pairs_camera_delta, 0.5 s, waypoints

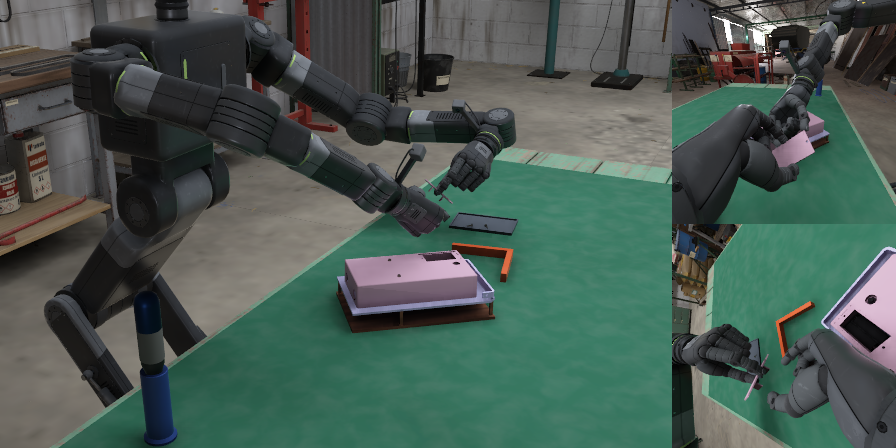R 190 -45 1645, 20 -20 96, 75 66 -1, 27, tips 15 17 124, 15 76 126, 6 43 74, -10 41 65, -22 39 59. L 217 -72 1688, -66 75 3, 3 -2 100, 19, tips 15 -23 124, 15 -69 125, 6 -45 62, -10 -43 56, -22 -42 51. Base. Camera 719, -1 -93 -37

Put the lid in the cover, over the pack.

R: position x=+0 y=+1 z=-4 rotation rx=-0.3 ry=-0.6 rz=-0.3 grip=-1 thumb thumb_x=+0 thumb_y=+0 thumb_z=+0 index index_x=+0 index_y=+1 index_z=+0 middle middle_x=+0 middle_y=+0 middle_z=-1 ring ring_x=+0 ring_y=+0 ring_z=+0 little little_x=+0 little_y=+1 little_z=-1 | L: position x=+1 y=+0 z=+0 rotation rx=+0.0 ry=+0.4 rz=+0.1 grip=-15 thumb thumb_x=+1 thumb_y=-9 thumb_z=-2 index index_x=+1 index_y=+8 index_z=-1 middle middle_x=+0 middle_y=+0 middle_z=+1 ring ring_x=+0 ring_y=+1 ring_z=+1 little little_x=+1 little_y=+1 little_z=+1 | base forward=+0 left=-1 turn_left=+0.0
